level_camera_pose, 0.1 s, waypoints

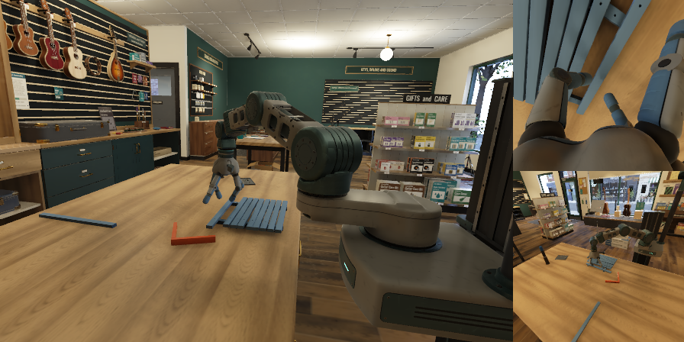R -112 330 1032, 0 100 1, -88 -1 47, 36, tips 0 -28 158, 124 0 138, 0 28 158, -124 0 138. Base. Camera 398, 1 21 98, 100 -4 0
R472582508500600501412499547036t500500500i500500500m500500500r500500500 B500500500

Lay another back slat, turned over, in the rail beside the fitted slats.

R470580496500600500425500567038
